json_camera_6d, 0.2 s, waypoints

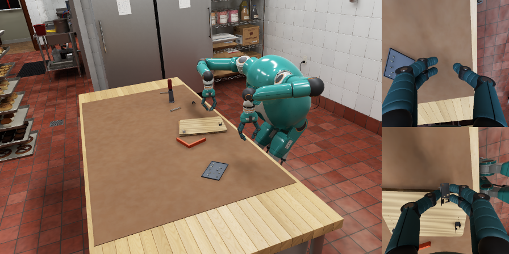R 131 -132 2111, 7 89 44, 99 -13 10, 12, tips 0 -15 145, 12 14 146, -12 14 147. L 305 50 1582, 7 89 45, 99 -10 3, 29, tips 0 24 145, 12 -22 146, -12 -23 146. Base. Camera 1669, -7 -89 -45
{"right": {"position": [0.131, -0.132, 2.111], "rotation": [-0.147, -0.429, 0.891, 0.987, -0.129, 0.101], "gripper": 0.012, "thumb": [0.000, -0.015, 0.145], "index": [0.012, 0.014, 0.146], "middle": [-0.012, 0.014, 0.147]}, "left": {"position": [0.305, 0.050, 1.582], "rotation": [-0.073, -0.442, 0.894, 0.995, -0.096, 0.034], "gripper": 0.029, "thumb": [0.000, 0.024, 0.145], "index": [0.012, -0.022, 0.146], "middle": [-0.012, -0.023, 0.146]}, "base": [0.000, 0.000, 0.000]}

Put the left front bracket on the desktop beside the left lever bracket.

{"right": {"position": [0.144, -0.128, 2.068], "rotation": [-0.122, -0.435, 0.892, 0.990, -0.122, 0.075], "gripper": 0.000, "thumb": [0.000, -0.004, 0.141], "index": [0.012, 0.007, 0.144], "middle": [-0.012, 0.005, 0.143]}, "left": {"position": [0.305, 0.051, 1.582], "rotation": [-0.074, -0.445, 0.893, 0.995, -0.097, 0.034], "gripper": 0.029, "thumb": [0.000, 0.024, 0.145], "index": [0.012, -0.023, 0.146], "middle": [-0.012, -0.023, 0.146]}, "base": [0.000, 0.000, 0.000]}
